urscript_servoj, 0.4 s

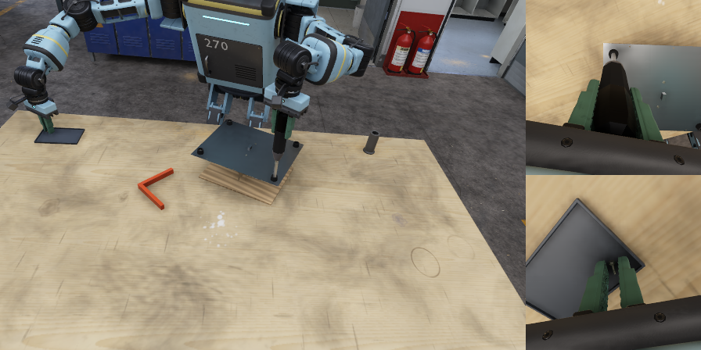R joints 100 64 -107 63 -82 62 12, 491 -578 15, 0 0 -100, -24 -97 0, 13. L joints 116 43 -80 79 89 -103 15, 576 309 290, 0 0 -100, -35 -94 0, 33. Torso joints 438. Base. Camera 1400 411 837, -75 -13 -65, -25 96 10
servoj([1.7415, 1.1165, -1.8689, 1.1016, -1.4245, 1.0737, 0.2061]) # right
rq_move(224) # right
servoj([2.0213, 0.7563, -1.3891, 1.3791, 1.5611, -1.7924, 0.2660]) # left
rq_move(178) # left
set_torso([0.438])
set_base([0.000, 0.000, 0.0000])

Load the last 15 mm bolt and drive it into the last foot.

servoj([1.7388, 1.1145, -1.8691, 1.0982, -1.4229, 1.0713, 0.2041]) # right
servoj([2.0169, 0.7556, -1.3900, 1.3764, 1.5619, -1.7884, 0.2638]) # left
rq_move(255) # left
